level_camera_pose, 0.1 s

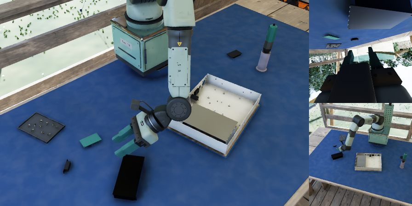R -110 724 595, -80 57 -20, 24 0 -97, 46. Camera 830, 0 68 74, 100 0 0
R472681399420557480524500403046

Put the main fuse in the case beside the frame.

R459681398417554487515500401046
